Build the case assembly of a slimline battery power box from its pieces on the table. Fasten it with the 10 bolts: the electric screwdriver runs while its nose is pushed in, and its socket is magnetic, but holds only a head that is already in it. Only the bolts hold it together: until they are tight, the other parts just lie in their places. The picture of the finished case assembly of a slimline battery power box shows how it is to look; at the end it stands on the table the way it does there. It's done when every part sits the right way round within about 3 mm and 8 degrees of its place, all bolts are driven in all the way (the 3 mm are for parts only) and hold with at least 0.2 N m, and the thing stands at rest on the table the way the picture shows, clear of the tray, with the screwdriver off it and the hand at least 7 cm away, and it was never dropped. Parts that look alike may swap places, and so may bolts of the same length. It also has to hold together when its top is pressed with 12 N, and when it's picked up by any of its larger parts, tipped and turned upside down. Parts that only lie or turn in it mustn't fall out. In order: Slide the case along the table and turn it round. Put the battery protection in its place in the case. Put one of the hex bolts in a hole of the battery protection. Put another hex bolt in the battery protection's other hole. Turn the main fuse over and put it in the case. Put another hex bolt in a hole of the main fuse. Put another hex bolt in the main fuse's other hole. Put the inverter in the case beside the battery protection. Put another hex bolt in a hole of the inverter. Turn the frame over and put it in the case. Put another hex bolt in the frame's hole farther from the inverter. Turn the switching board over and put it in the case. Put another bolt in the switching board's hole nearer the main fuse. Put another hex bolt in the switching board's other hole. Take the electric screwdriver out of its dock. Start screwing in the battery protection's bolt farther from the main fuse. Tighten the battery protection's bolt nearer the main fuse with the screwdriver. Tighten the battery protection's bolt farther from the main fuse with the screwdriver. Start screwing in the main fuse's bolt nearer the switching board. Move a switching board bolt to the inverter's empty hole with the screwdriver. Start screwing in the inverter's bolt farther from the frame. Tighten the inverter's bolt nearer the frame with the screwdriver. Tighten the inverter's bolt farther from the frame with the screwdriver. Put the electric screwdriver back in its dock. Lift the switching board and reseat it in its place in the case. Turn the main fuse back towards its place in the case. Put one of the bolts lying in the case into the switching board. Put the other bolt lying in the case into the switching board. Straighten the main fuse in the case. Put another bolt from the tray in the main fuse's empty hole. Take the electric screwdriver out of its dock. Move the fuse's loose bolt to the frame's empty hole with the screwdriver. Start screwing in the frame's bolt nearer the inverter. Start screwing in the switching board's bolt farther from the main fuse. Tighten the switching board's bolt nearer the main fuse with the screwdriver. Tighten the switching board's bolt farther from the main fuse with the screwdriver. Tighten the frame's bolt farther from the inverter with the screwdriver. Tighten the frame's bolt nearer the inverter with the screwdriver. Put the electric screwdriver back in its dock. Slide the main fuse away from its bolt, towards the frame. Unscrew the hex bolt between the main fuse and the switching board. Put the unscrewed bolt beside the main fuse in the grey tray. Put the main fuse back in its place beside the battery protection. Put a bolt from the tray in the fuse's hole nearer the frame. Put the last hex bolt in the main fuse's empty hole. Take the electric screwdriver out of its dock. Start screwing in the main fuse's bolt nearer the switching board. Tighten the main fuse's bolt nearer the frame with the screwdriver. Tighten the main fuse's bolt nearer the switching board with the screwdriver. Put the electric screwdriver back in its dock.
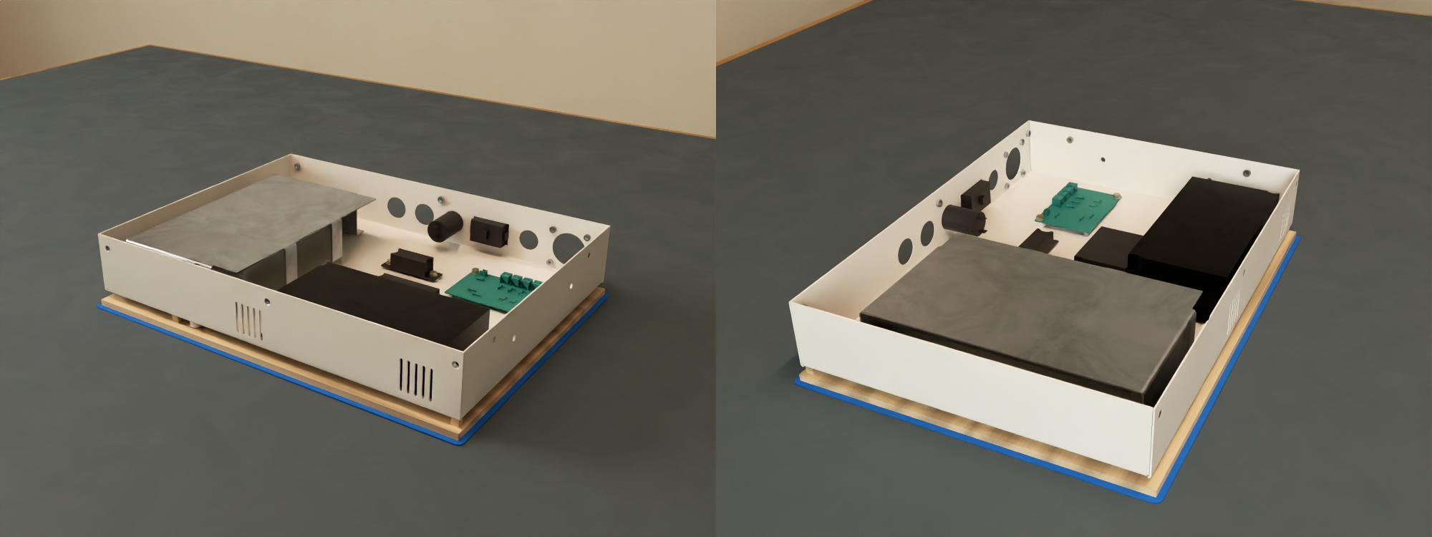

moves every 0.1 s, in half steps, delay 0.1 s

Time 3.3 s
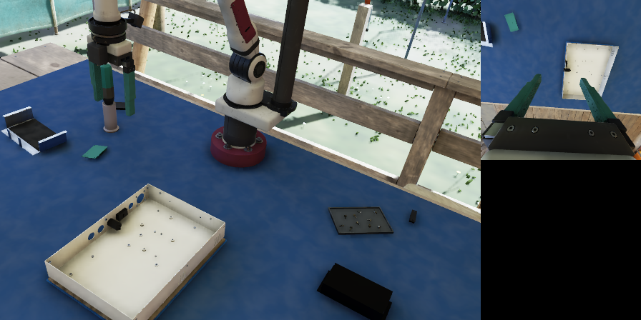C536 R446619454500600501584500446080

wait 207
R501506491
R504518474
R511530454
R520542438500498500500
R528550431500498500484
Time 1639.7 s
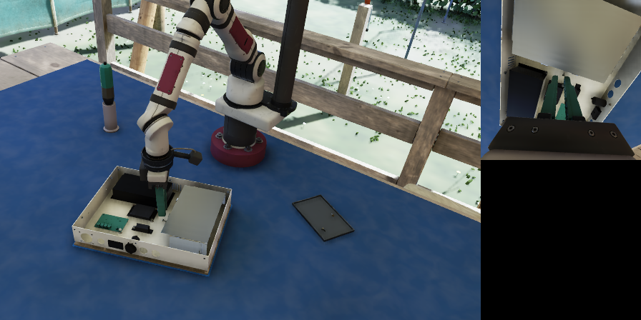C536 R472683446507600506502506400012

R496460522521500454505
R504468515516502445500
R506480505507504439507
R505492494499506437500
R502508487492508440500
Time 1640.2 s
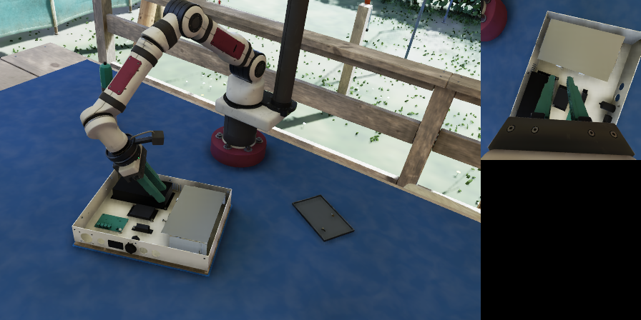C536 R472674450551584519507518402024

R499522482486510445500
R497532480481512454500
R496536482481512464500
R494536488486508475500
R496532495492506487500
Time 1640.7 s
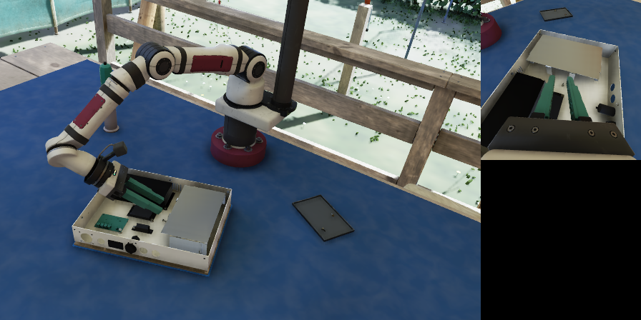C536 R471681446583556504503502400024

R498522499496504495500
hold
hold
R500502500
hold
hold
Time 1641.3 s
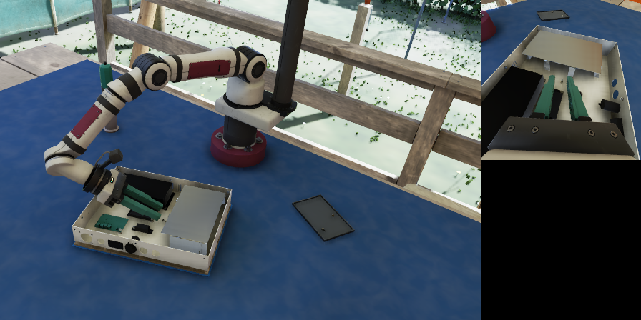C536 R471684445585553501501500400024

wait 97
R500500500500500500490
R501502498500504500500
R504506495500510500500
R505508496500512500500
R506508499500514500500
R506506499500514500500
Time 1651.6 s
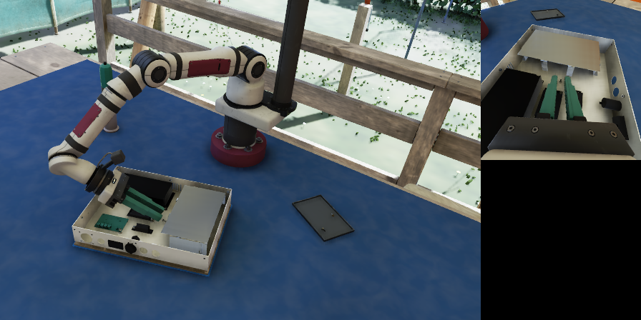C536 R472686445585553495494500400014

R504504498500512500500
R504506498
R504508501500502500500
R504510501
R506508499
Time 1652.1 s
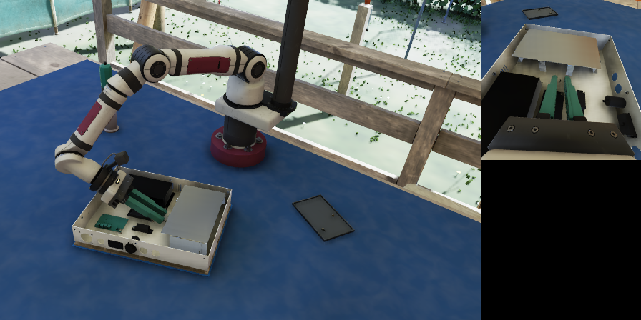C536 R473688445584553488487500401014

R506508499
R503506500
R503504500
R503504500
R503506500
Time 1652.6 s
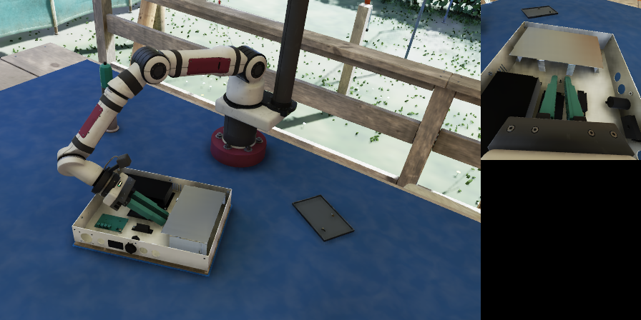C536 R474689444584553488487500401014

R499500502
hold
hold
hold
hold
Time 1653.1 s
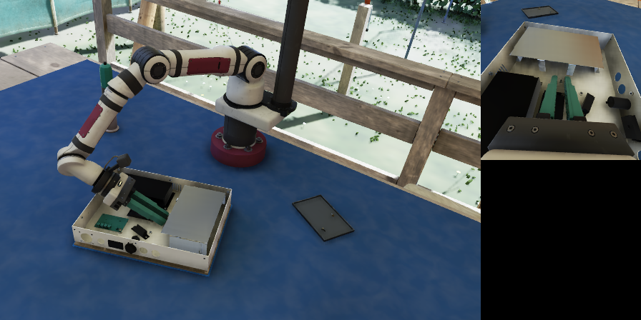C536 R474689445584553489487500401014

hold
hold
hold
hold
hold
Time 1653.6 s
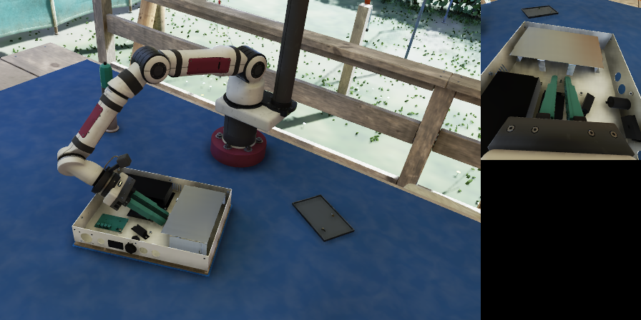C536 R474689445584553489487500401014

R498500499
R498500499500500500486
hold
hold
hold
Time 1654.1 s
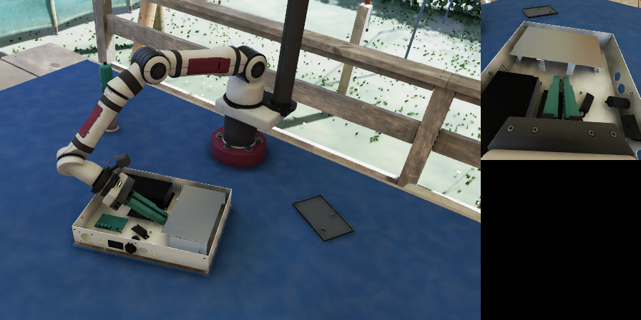C536 R474689444584553489487500401006

hold
hold
hold
hold
hold
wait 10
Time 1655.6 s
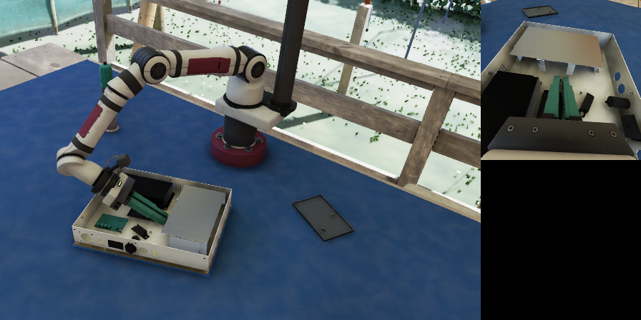C536 R474689444584553489487500401006

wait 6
R500492500
R500478503502500501500
R503468507508498506500
R505468514516494512500
R506468522526490519500
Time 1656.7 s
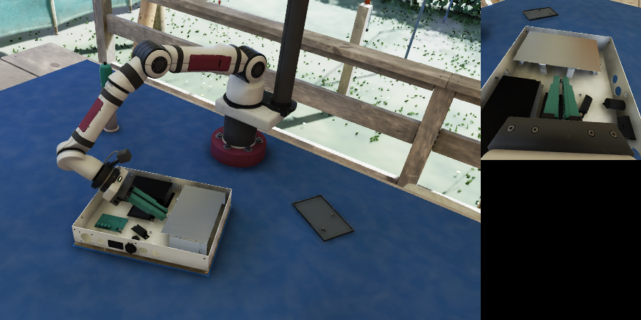C536 R474685445583555490487502401006

R508464530535488530500
R504466535539488538500
R497472535535488543500
R489482529532490548500
R484490523527490552500
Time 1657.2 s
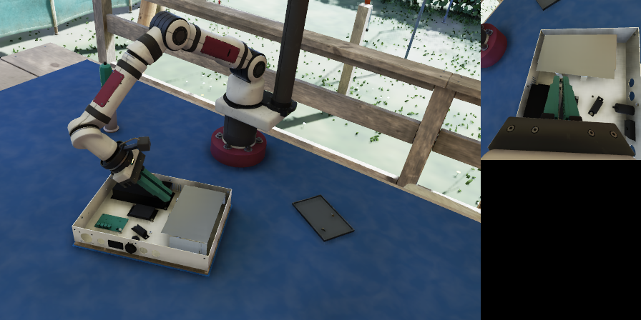C536 R475677453563576515491527404006

R476494512520492554500
R472492502512492558500
R469492492504492560500
R468496479495494558500
R475504467487494555500
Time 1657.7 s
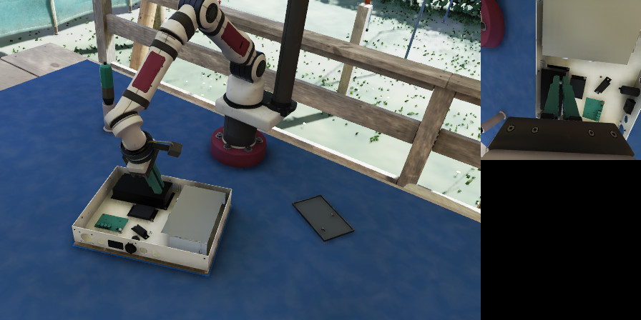C536 R468674455516594531481534408006

R484512454478492551500
R497520446473490540500
R512526447473492527500
R515528459477494515500
R511526478485496507500
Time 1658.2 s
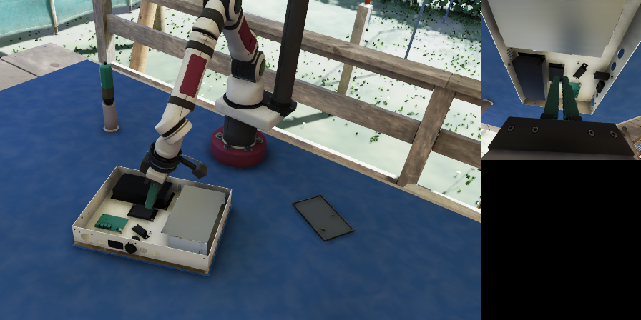C536 R465678443475596512478507403006

R504520491
R501510498
hold
hold
hold
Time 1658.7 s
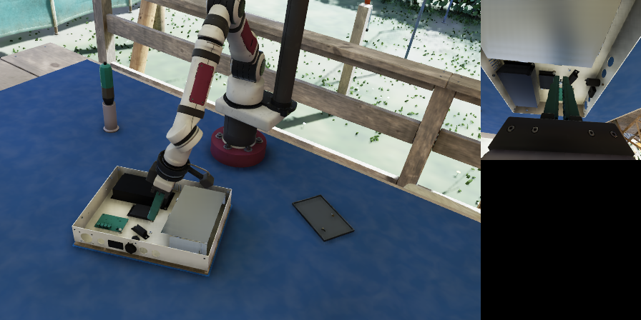C536 R467682440472596506480500402006

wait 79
R498492499500498500500
R498476499501496498500
R496474499502486494500
R493486500505470489500
R490500497506458485500
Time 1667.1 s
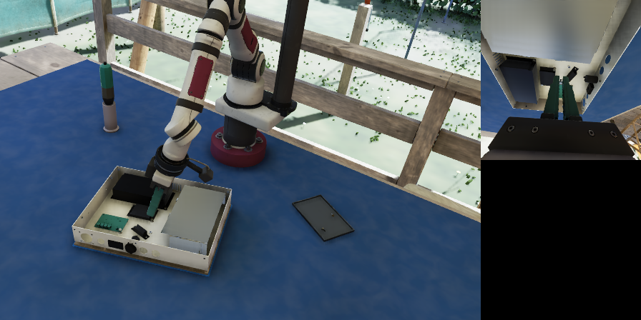C536 R466678440474596505485501401006

R487508498505450484500
R482510497502444484500
R480510493499442487500
R478508494497442490500
R473506493494442491500
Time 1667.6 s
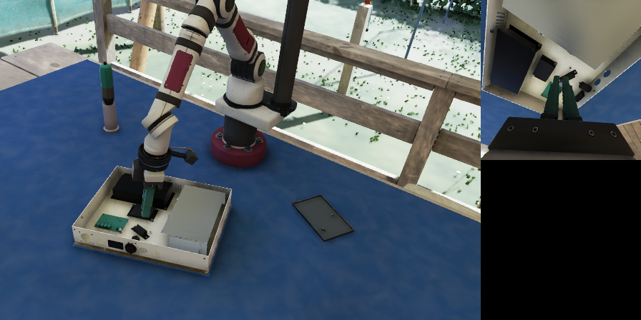C536 R463680439487599499532504405006

R469506492492442494500
R466504493491442499500
R463502493489442502500
R460498493488442503500
R458498494488442506500
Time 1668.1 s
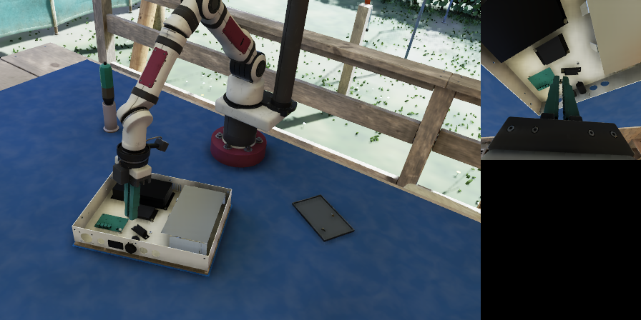C536 R454681437495599487576495435006

R455500494487444511500
R456500495488452513500
R461498496489460512500
R471504499493472510500
R483516500495484506500
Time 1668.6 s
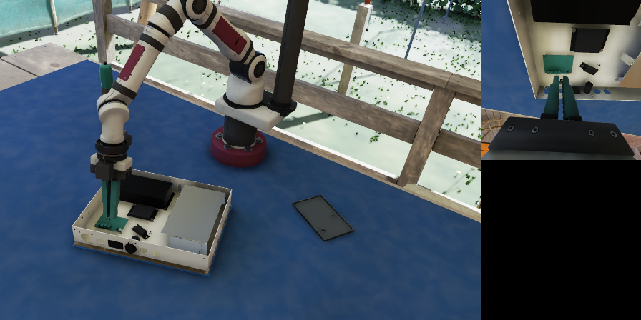C536 R443681436497597475597498478006

R493516500
hold
hold
hold
hold
hold
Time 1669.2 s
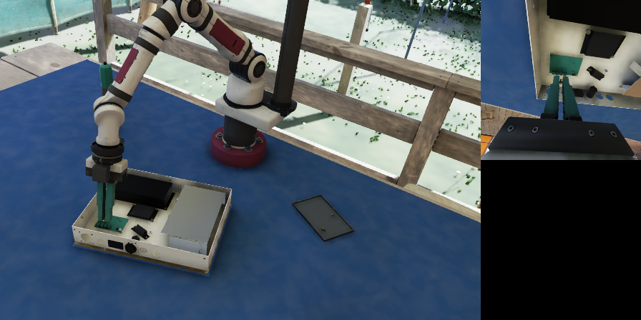C536 R441684436496596473599500485006

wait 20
R499502504
R496506519
R491510533
R488512541
R487512542
R489514536
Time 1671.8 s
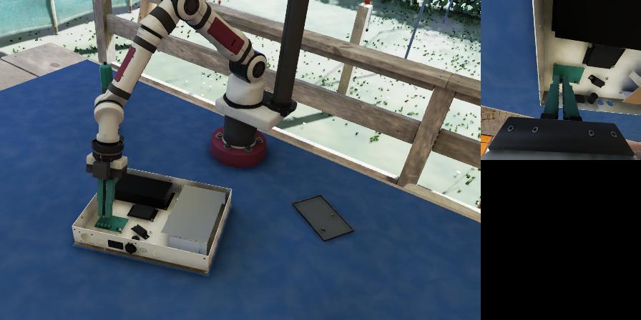C536 R439685442496596472599500485006

R491514526
R496508512502498501500
R499502504
hold
hold
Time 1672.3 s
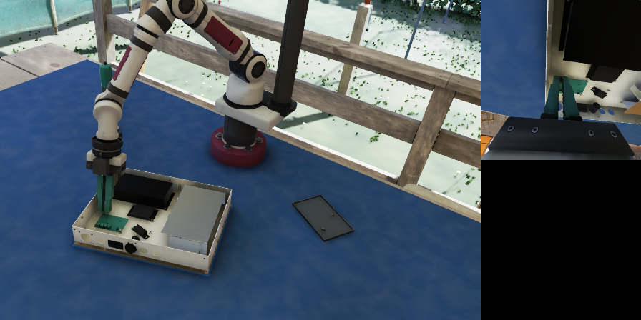C536 R437688447496596473599500486006

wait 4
R500502497
R500504497
hold
R500504500
R500504500
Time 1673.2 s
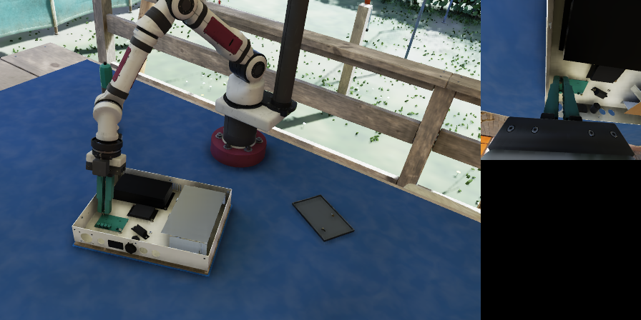C536 R437688447496596473599500486006

R500500500
hold
hold
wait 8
R498498499
R498496499
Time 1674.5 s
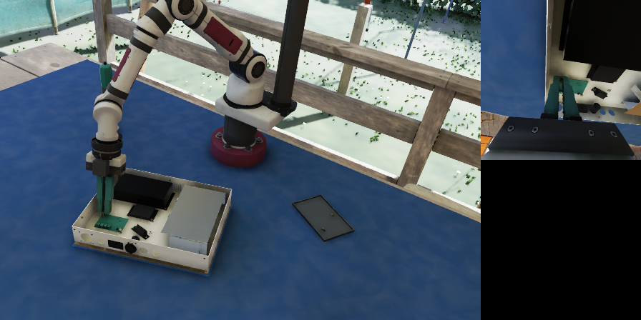C536 R437688447496596473599500486006

hold
R500502500
R500504500
R500504500
hold
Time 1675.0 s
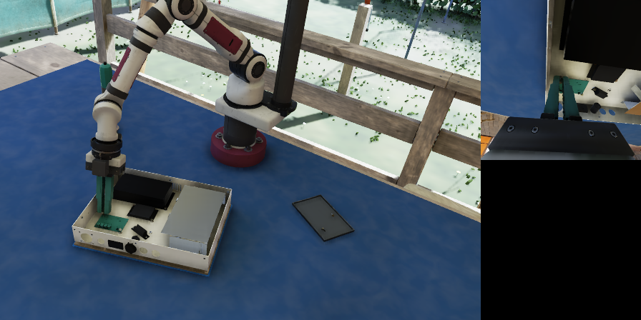C536 R437688447496596473599500486006

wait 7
R500498500
hold
R502498501
R502500501
R500504500
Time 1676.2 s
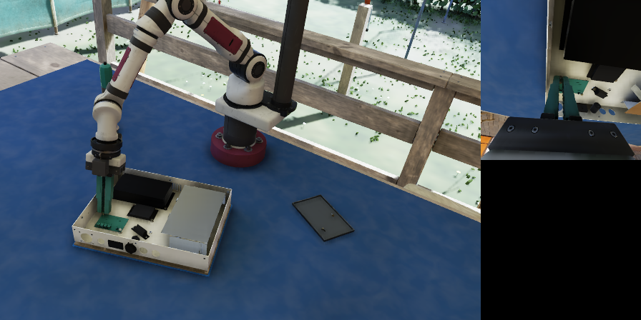C536 R437688447496596473599500486006

hold
R500502500
hold
hold
hold
